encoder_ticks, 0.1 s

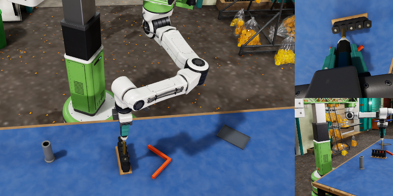R joints 39 88 83 86 -88 -96 22, 386 -517 250, 0 0 -100, -55 84 0, 30. Torso joints 408. Base. Camera 751 -1339 1275, -23 69 -68, 93 36 5
2494,3048,2997,3022,1052,951,2301,30,408,0,0,2048

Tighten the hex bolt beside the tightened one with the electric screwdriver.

2493,3045,2998,3020,1054,952,2303,0,408,0,0,2048
